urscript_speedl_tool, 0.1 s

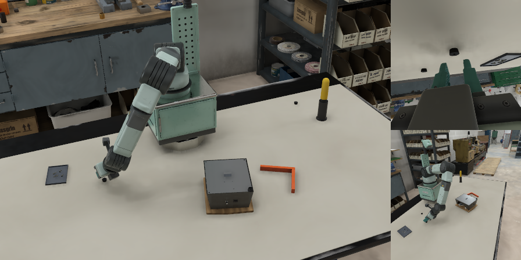R -385 1158 1520, -41 71 58, -82 0 -57, 28. Camera 1198, -2 54 84, 100 3 0

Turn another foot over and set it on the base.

speedl(in_tool([0.034, 0.000, 0.034, 0.00, 0.00, 0.00]), a=5)
rq_move(187)
